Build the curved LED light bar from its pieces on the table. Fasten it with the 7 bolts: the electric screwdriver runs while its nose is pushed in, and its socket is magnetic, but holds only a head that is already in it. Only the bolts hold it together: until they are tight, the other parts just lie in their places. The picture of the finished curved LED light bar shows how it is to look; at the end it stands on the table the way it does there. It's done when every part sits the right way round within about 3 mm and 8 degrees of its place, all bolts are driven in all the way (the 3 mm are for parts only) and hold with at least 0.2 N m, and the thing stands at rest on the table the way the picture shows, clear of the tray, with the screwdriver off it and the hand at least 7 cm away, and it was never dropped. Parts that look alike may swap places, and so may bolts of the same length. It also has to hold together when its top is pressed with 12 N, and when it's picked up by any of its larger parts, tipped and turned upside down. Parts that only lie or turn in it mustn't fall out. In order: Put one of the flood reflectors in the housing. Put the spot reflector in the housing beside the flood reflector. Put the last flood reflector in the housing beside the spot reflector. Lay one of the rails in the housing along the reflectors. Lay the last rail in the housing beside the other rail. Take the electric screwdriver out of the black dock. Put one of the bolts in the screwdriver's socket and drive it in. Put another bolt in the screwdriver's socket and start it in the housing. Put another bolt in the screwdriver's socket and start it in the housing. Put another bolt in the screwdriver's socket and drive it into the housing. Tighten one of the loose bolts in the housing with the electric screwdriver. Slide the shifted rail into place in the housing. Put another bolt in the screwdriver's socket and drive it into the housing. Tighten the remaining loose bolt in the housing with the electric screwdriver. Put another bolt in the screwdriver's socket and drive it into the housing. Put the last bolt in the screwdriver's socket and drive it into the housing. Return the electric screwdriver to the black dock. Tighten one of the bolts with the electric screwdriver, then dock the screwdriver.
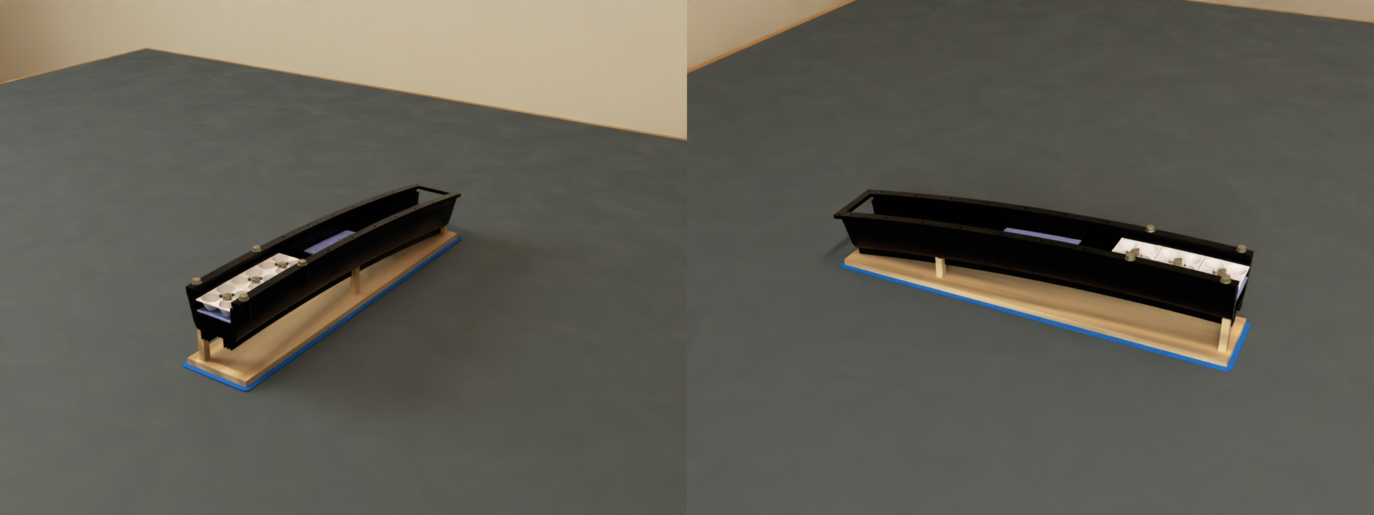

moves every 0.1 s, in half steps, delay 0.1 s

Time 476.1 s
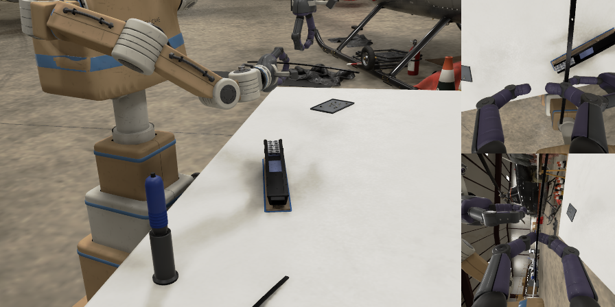C521 R531564589549499587502600500000t500491645i500506645e449534515 L545557596499600500451500413021t500519630i500481630e510480641

L494506447
L495504472
R498498504498500499500
hold
hold
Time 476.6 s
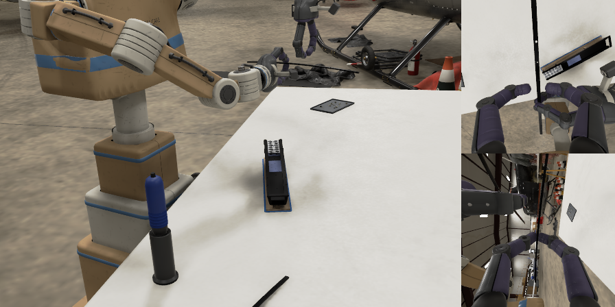C521 R531564589549499587502600499000t500491645i500506645e449534515 L544559582500600501451500413021t500519630i500481630e503488627

hold
L497498503
hold
R497496503
hold
hold
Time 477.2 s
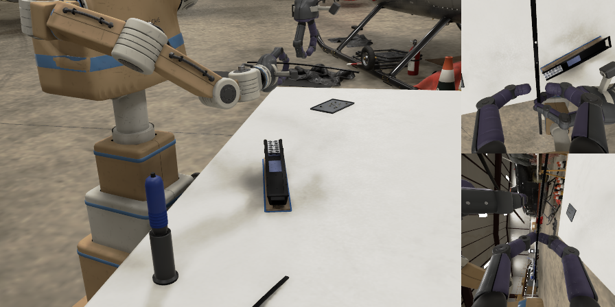C521 R531564589549500587502600499000t500491645i500506645e449534515 L544559582500600500451500413021t500519630i500481630e503488627

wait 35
Lt500498500i500502500
L487504509501500503500t500498499i500503499
L478510514502498505500t500496498i500506497
L480514515502498505500t500500501i500500501
L487516509t500501501i500499501
L493516506
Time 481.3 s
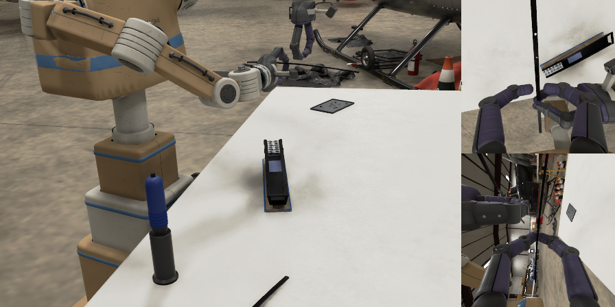C521 R531564589549500587502600499000t500491645i500506645e449534515 L542561584498600501451500413014t500516629i500485629e504488628

L496516505
L496510505
hold
hold
hold
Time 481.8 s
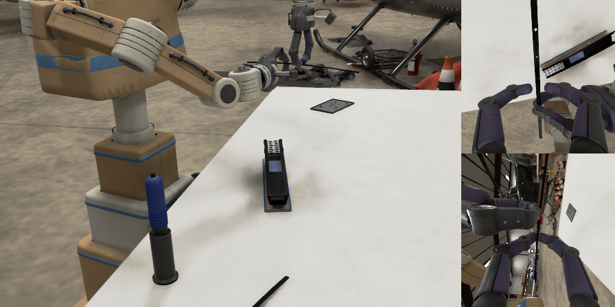C521 R531564589549500587502600499000t500491645i500506645e449534515 L541564584497600501451500413017t500518630i500484630e506489629

hold
hold
hold
hold
hold
hold
L497500503
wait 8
L496498505
hold
hold
hold
hold
hold
L496498505
hold
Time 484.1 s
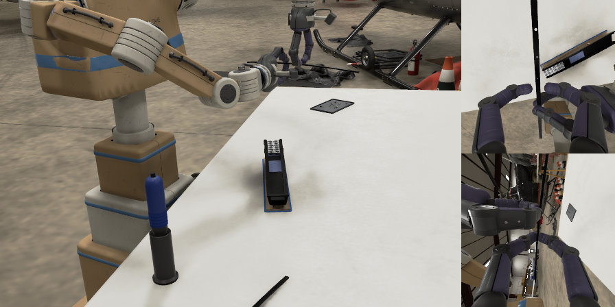C521 R531564589549500587502600499000t500491645i500506645e449534515 L541564584497600501451500413017t500518630i500484630e506489629

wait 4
Lt500499500
Lt500497499i500503499
hold
Li500503499
Li500502499
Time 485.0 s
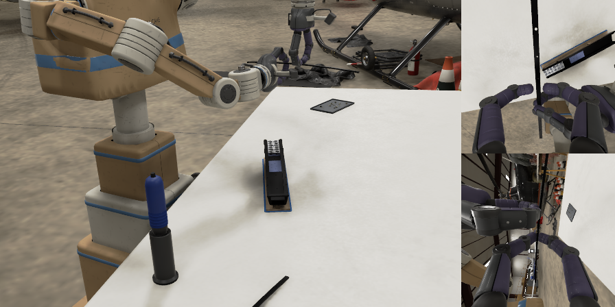C521 R531564589549500587502600499000t500491645i500506645e449534515 L541564584497600501451500413012t500515629i500486630e506489630

Lt500499500
Li500501500
Lt500499500i500501500
Lt500499500i500502500
Lt500499500
Lt500498500
Li500501500
Li500501500
Lt500499500i500502500
hold
Lt500499500
Lt500498499i500501500
Li500501500
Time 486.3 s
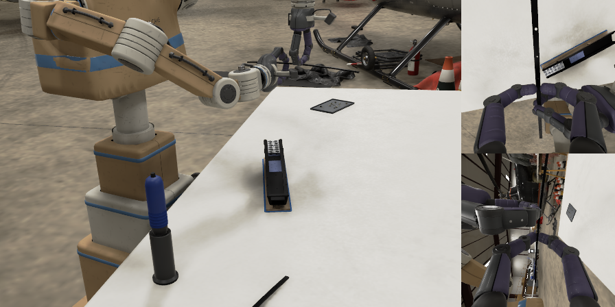C521 R531564589549500587502600499000t500491645i500506645e449534515 L541564584497600501451500413004t500511629i500491629e506489630

Lt500499500
Lt500499500i500501500
hold
Li500502500
hold
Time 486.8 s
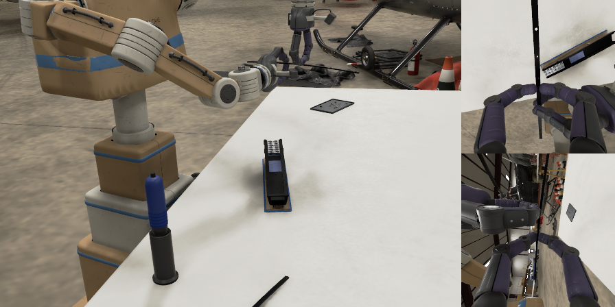C521 R531564589549500587502600499000t500491645i500506645e449534515 L541564584497600501451500413002t500510629i500491629e506489630

Lt500499500
Li500502499
Lt500498500
Lt500498499
Li500503499
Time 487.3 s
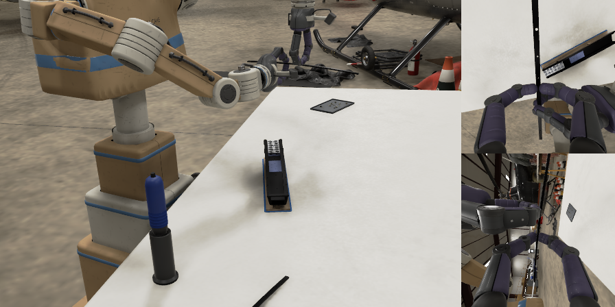C521 R531564589549500587502600499000t500491645i500506645e449534515 L541564584497600501451500413002t500510630i500491630e506489630

hold
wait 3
Rt500504498i500494497
Rt500499500i500499500
Rt500498500i500502500
hold
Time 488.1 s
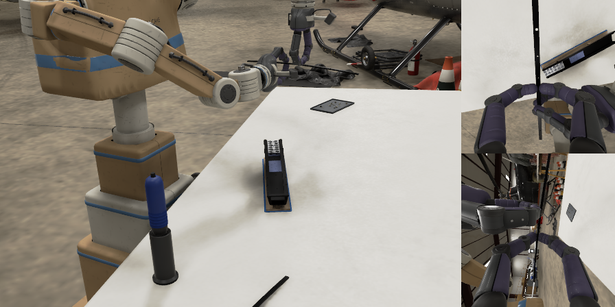C521 R531564589549500587502600499000t500490645i500506645e449534515 L541564584497600501451500413002t500510630i500491630e506489630

Rt500499500 Li500503498
Rt500497500i500503500
Rt500494500i500507501
Ri500508501
Ri500506501
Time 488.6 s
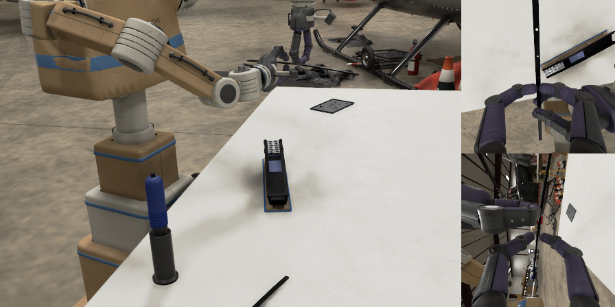C521 R531564589549500587502600499011t500485645i500512646e449534515 L541564584497600501451500413001t500510630i500492630e506489630

Rt500499501
hold
hold
Ri500501500
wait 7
R496496498t500499500
R486496478
R472496455i500502500
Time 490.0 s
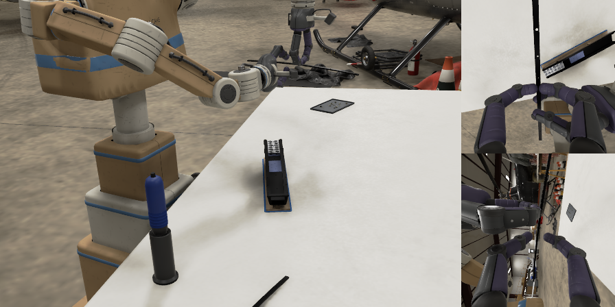C521 R531564589549500587502600499018t500483646i500517646e449534515 L541564584497600501451500413001t500510630i500492630e506489630

R464496440
R463494437t500499499
R463498437e460506458
R465498442t500499500
R474498464
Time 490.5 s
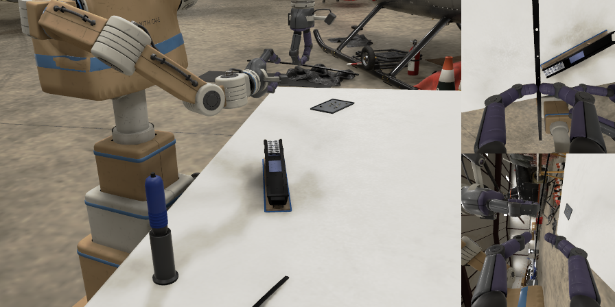C521 R523564575549500587502600499021t500481646i500519646e441532504 L541564584497600501451500413001t500510630i500492630e506488630

hold
hold
hold
hold
hold
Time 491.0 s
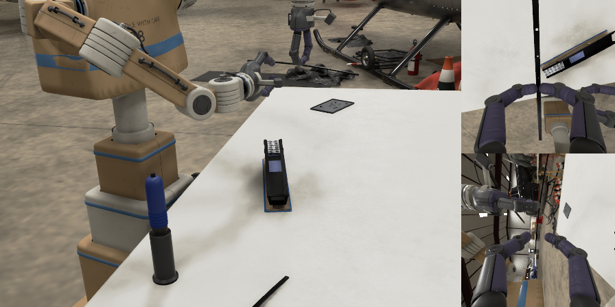C521 R520564570549500587502600499022t500481646i500519646e438531501 L541564584497600502451500413001t500510630i500492630e506488630

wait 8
Li500503498
hold
hold
hold
hold
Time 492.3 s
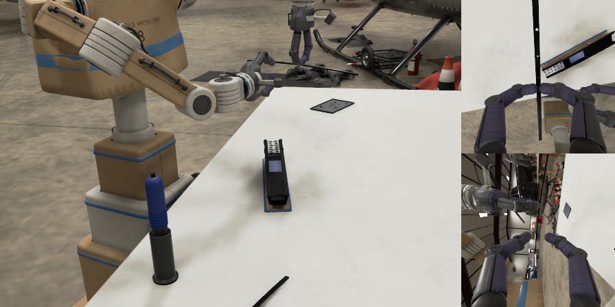C521 R520564570549500587502600499022t500481646i500519646e438531501 L541564584497600502451500413001t500510630i500492630e506488630

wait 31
R494498495497500503500 L496500505500496500500
R486498483488500508500e483478479 L498502505500490500500
R473496463474500514500 L497506507500480500500
R458492443459500523500e452410456 L496512509500470500500
R447490428447498529500e443394461 L496516514501462498500
R442492421441498533500e445394475 L497520516501456498500
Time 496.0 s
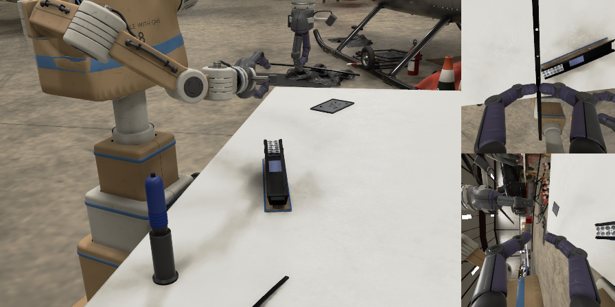C521 R515564562549519585493598483022t500481646i500519646e431520494 L541566585497600501463500407001t500510630i500492630e507490630

R443488422440498534500e460398495 L499516517501454498500
R444496424440500536500e475410511 L497522516500454500500
R446492421438498535500e491412525 L498520514500454500500e513514510
R445494418438498535500e506416536 L498518514501454498500
R444496420438500535500e518430543 L498518514501456498500
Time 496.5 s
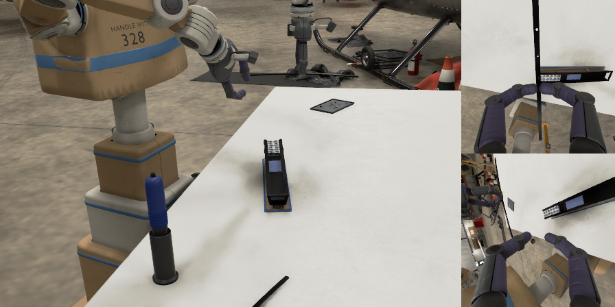C521 R501564540535570562467572439022t500481646i500519646e420496492 L541572587497600501503501400001t500510630i500492630e512493634

R442496421438500535500e528440550 L496520514501456498500e513512510
R444496426440498534500e539450555 L496520514500456500500
R448496430442498535500e546458558 L499518513500454500500
R458498442452500529500e546476549 L499520513500454500500e510512507
R472498459464500521500 L497520512501456498500
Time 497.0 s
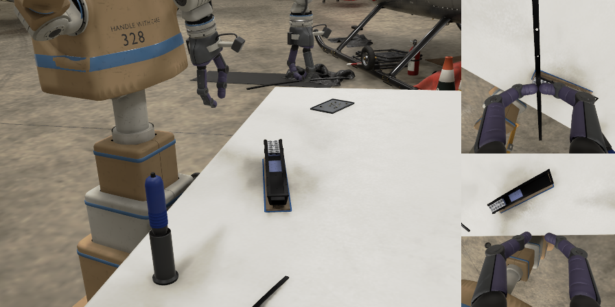C521 R485565519510598519453521414022t500481646i500519646e424481502 L541577590498600501543502410001t500510630i500492630e516495637

R483500479479500512500 L497518512501456498500
R493498492 L498516514499454497500e511512509
L498518514498454499500
R498498504497500501500 L497518512500456500500
R498498504 L499520513500454500500
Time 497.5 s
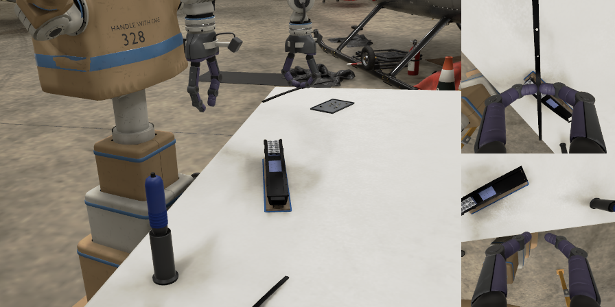C521 R481565512500600502452502412022t500481646i500519646e428479507 L542583593498600500578501437001t500510630i500492630e520499642

L499520513501454498500
L499518513501454498500e506512505
L497518512500456500500
L497516512498456499500e506510507
L497518512498458499500
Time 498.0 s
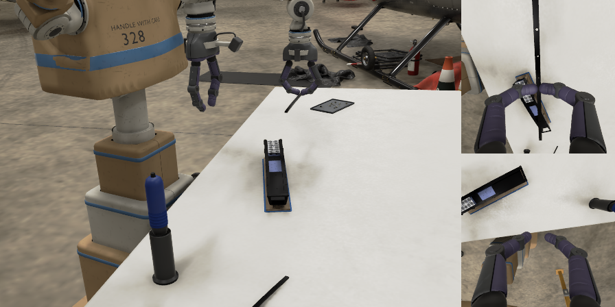C521 R482565512500600501452501412022t500481646i500519646e428478508 L542588595499600500595501470001t500510630i500492630e522501644

L498512510500466500500
L497508507500476500500
L498502505500488500500
L498500504
L499498502500498500500
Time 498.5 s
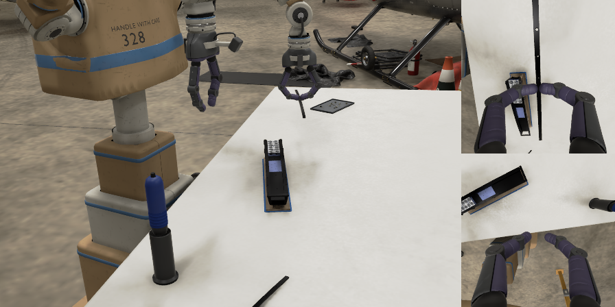C521 R482565512500600501452501412022t500481646i500519646e428479508 L542592597499600500600501496001t500510630i500492630e523504646

hold
L497496503
hold
hold
hold
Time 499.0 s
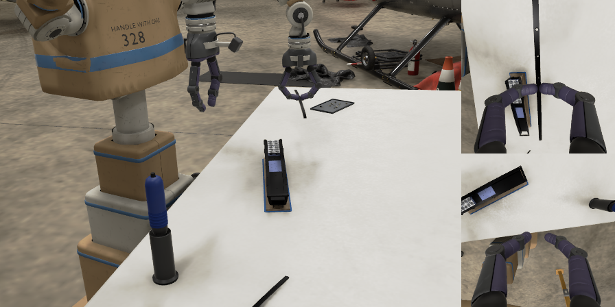C521 R482565512500600501452501412022t500481646i500519646e428479508 L542592597499600500600501497001t500510630i500492630e523504646

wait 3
B501495500
B503484500
B506470501
B509458501
B512447501
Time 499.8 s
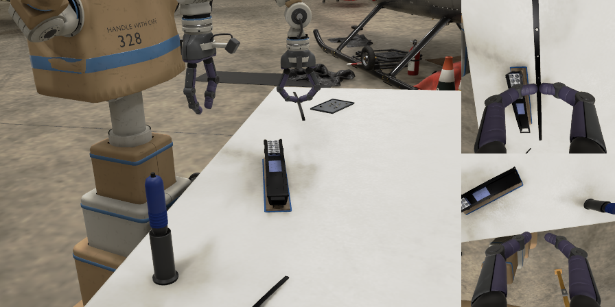C521 R479565505500600501452501412022t500481646i500519646e426479502 L539592590499600499600501497001t500510630i500492630e521504640

B513441501
B513439501
B512442501
B510449501
R498496505 B508459500
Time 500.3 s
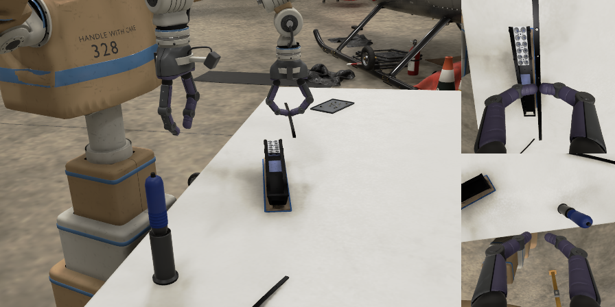C521 R469565472500600502453501412022t500481646i500519646e416479468 L529592558499600500600501497001t500510630i500492630e511504607

B506472500
B503486500
hold
hold
hold
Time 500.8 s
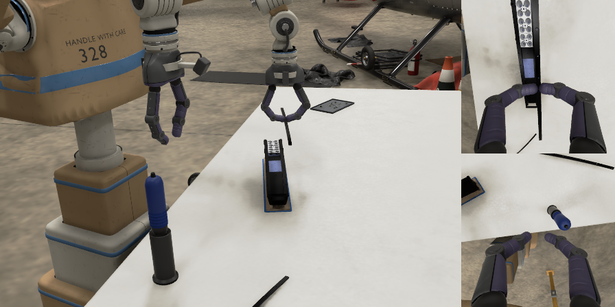C521 R467565466500600501453501412022t500481646i500519646e414479461 L527592552499600500600501497001t500510630i500492630e509504600

hold
hold
hold
hold
hold
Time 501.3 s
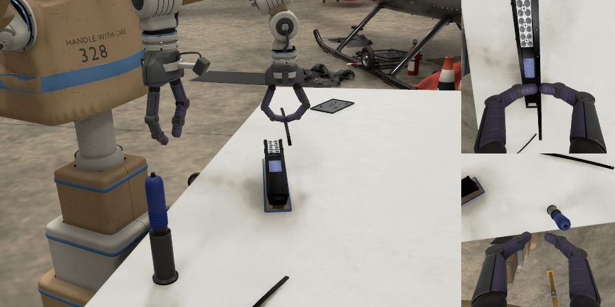C521 R467565466500600501452501412022t500481646i500519646e414479461 L527592551499600500600501497001t500510630i500492630e508504600

hold
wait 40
L499500502
L505520498506500501500
L514546493513502499500
L515560491514502498500t500498499
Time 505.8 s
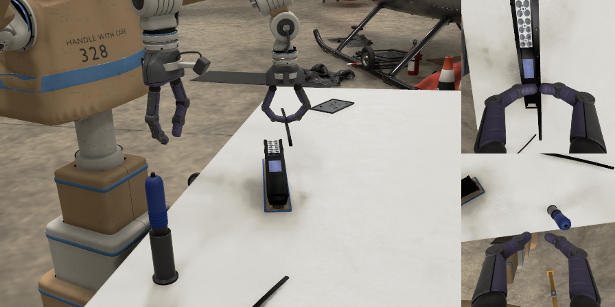C521 R467565466500600501453501412022t500481646i500519646e414479461 L528593551499600501600501497001t500510630i500492630e508505598

L514564493512500499500
L507566499507500499500
L502564501
L498544504
hold
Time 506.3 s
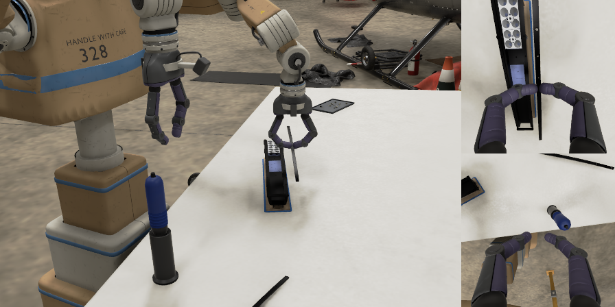C521 R467565466500600501453501412022t500481646i500519646e414479461 L531610550499599510600502497001t500510630i500492630e500520584

hold
hold
hold
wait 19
Li500502499
hold
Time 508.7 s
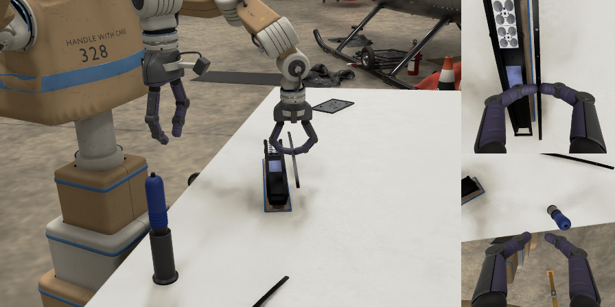C521 R467565466500600501453501412022t500481646i500519646e414479461 L531613549499599510600501497001t500510630i500492630e500521583

hold
hold
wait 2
L494498504
L487500505
L478502505
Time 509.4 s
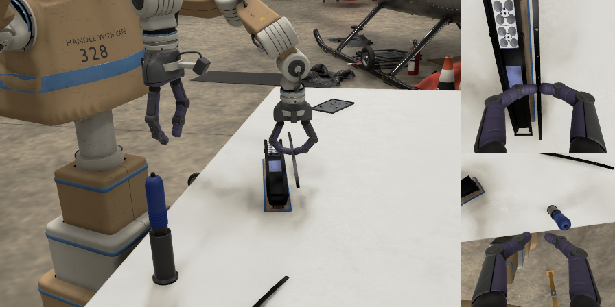C521 R467565466500600501453501412022t500481646i500519646e414479461 L531613549499599510600501497001t500510630i500492630e500521583

L473500505
L473500505498500499500
L478506505
L486512507
L491510505
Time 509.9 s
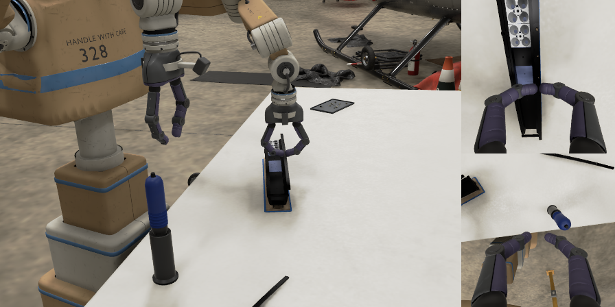C521 R467565466500600501453501412022t500481646i500519646e414479461 L526614550500600509600500497001t500510630i500492630e503520587

hold
hold
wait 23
L497498503
L497500503
L497502501
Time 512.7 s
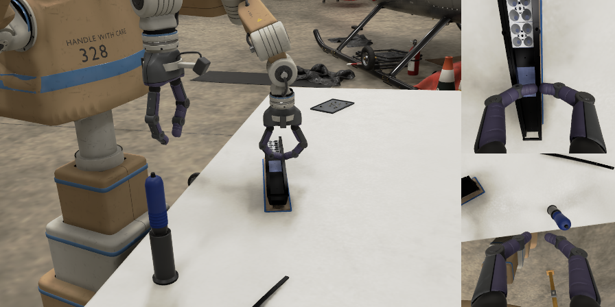C521 R467565466500600501453501412022t500481646i500519646e414479461 L525616550500600509600501496001t500510630i500492630e503521587

L497502501
L497502501
L497500501
hold
Li500503499
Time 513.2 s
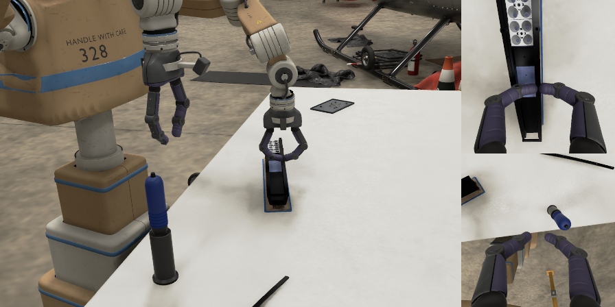C521 R467565466500600501453501412022t500481646i500519646e414479461 L525617549500600509600501497001t500509630i500491630e502522586

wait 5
Lt500499499i500502499
Lt500499500i500501500
Lt500502500i500498500
hold
hold
hold
Lt500502500i500497500
hold
hold
hold
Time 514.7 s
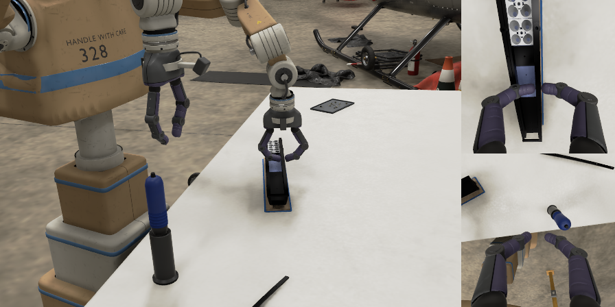C521 R467565466500600501453501412022t500481646i500519646e414479461 L525617549500600509600501496009t500513630i500487630e502522586

Lt500502500i500498500
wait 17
L498492504
L496484505t500501500i500499500
L496472505
L496466505500488500500t500501500
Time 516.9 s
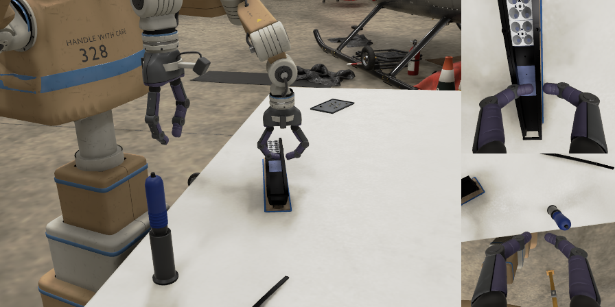C521 R467565466500600501453501412022t500481646i500519646e414479461 L525615549500600509600500496014t500515630i500485630e503521587

L496468505497458497500
L494472504495432496500t500501500i500499500
L494474504494420493500e510488516
L491474505495418496500t500501500i500499500e507482514
L492474503495418496500e508478512
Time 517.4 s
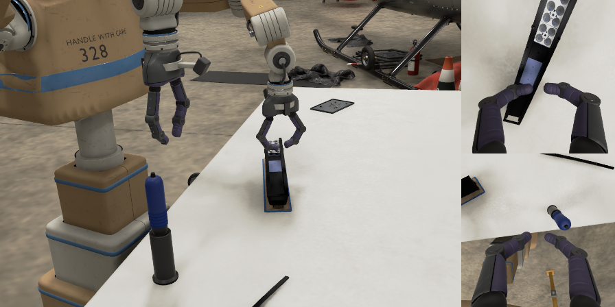C521 R467565466500600501453501412022t500481646i500519646e414479461 L524608549500600506590497543016t500517630i500484630e505517591

L494474504495416498500t500501500i500499500
L493474506495418498500e507484514
L494472504495418498500t500501500i500499500
L492478503496422500500e502482510
L492484503496430500500
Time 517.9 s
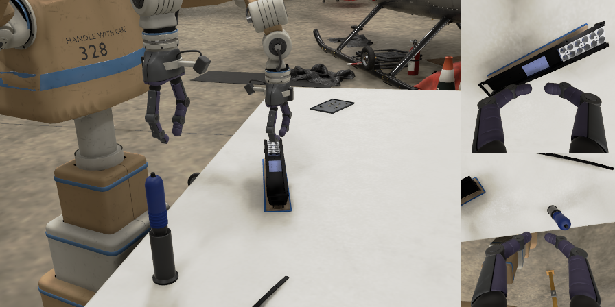C521 R467565466500600501453501412022t500481646i500519646e414478461 L523602549500600501537499593018t500518629i500483630e508512596

L497482503496448498500
L498484504498466499500
L498494505499486502500
hold
L497498501500500500500
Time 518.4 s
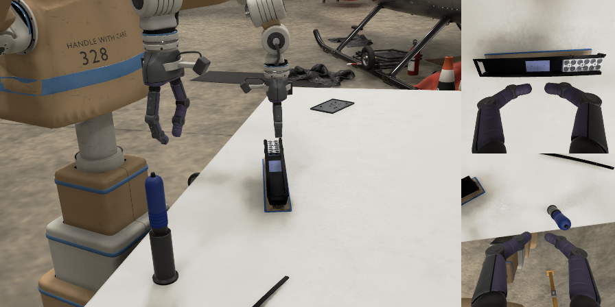C521 R467565466500600501452501412022t500481646i500519646e414480462 L522599550500600499505501600019t500518629i500483631e509511599

hold
hold
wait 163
Rt500496501i500504501
Rt500482505i500518505
Rt500467504i500537504
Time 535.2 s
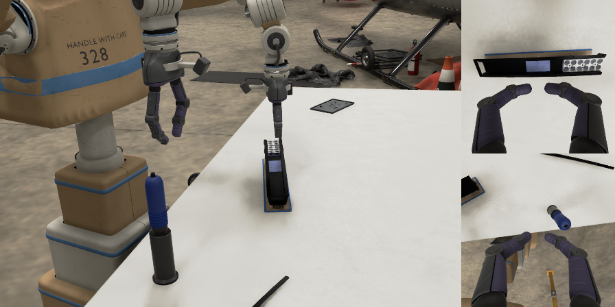C521 R467565466500600501453501412027t500478647i500521647e414480462 L522599549500600499505501600019t500518629i500483631e509511599

Rt500456500i500544500
Rt500464495i500537495
hold
Rt500492497
hold
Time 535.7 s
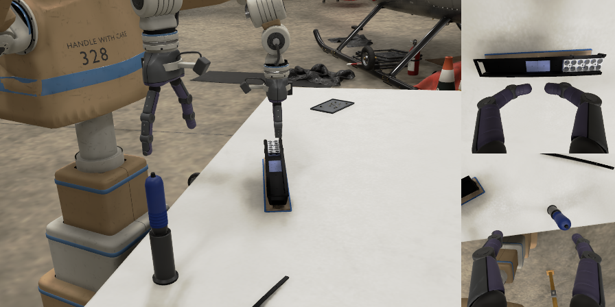C521 R467565466500600501453501412126t500428647i500570648e414480462 L522599549500600499505501600019t500518629i500483631e509511599

hold
hold
hold
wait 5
R487498494500504500500t500509500i500490500 L498494504
R459498475500514500500t500513500i500487500 L500488509
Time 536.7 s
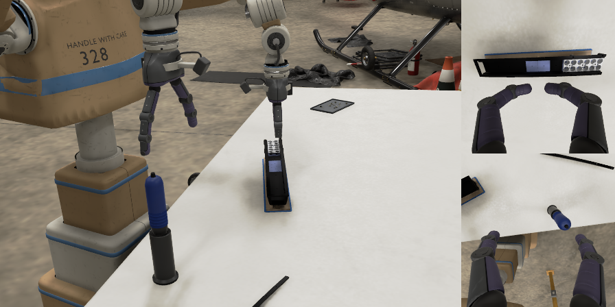C521 R467565466500600501452501412126t500426646i500573646e413480461 L522599549500600499505501600019t500518629i500483631e509511599

R430498455500524500500t500512500i500488500 L501474518e501476513
R418500443500528500500t500508500i500489500 L502454529e502454525
R415500440500528500500t500506500i500488500 L503436541
R419496441498526499500t500505500i500488500 L508426545e497438540
R429498453499524502500t500505500i500488498 L511424549
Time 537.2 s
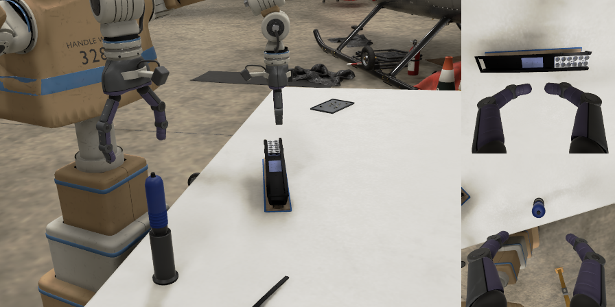C521 R452565455501600502437502423096t500442646i500554647e398480451 L523590555500600499505501600019t500518629i500483631e510502605

R459496475t500507500i500488493 L509418552e487436543
Rt500508500i500487487 L507420552e484438541
Rt500509499i500488487 L508430550
Rt500508495i500497493 L506440540
Rt500508492i500497496 L503456528
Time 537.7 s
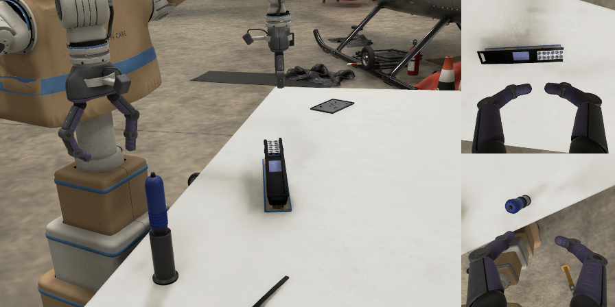C521 R442565448500600501429501430063t500453646i500533635e390482447 L526571567500600499505501600019t500518629i500483631e507487617

Rt500509489 L499472517
Rt500511491i500499499 L498488510
Rt500510498i500490496
Rt500513498i500480491
Rt500516494i500475487 L499498502
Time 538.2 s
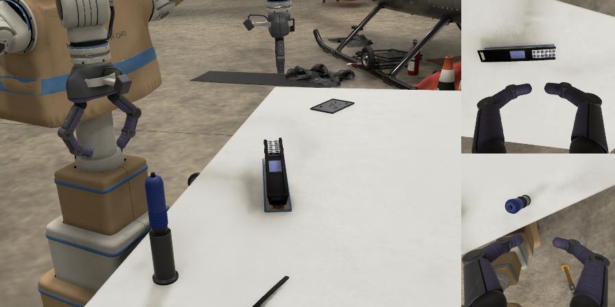C521 R442565448500600501429501430038t500471635i500525629e390482448 L526565571500600499505501600019t500518629i500483631e506484620

Rt500493498i500509503
Rt500490498
hold
hold
B500498506
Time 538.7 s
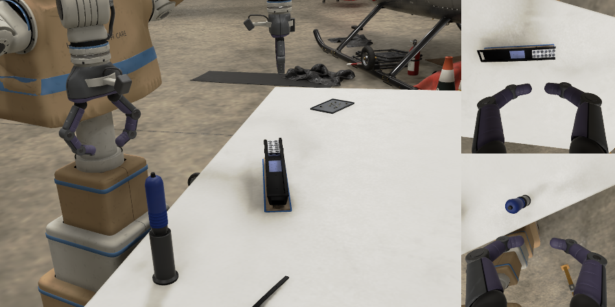C521 R442565448500600501429501430042t500470630i500528630e390482448 L526565570500600499505501600019t500518629i500483631e506484620

B500495518
B500491532
B500487546
B500484558
R497498501 B500481568
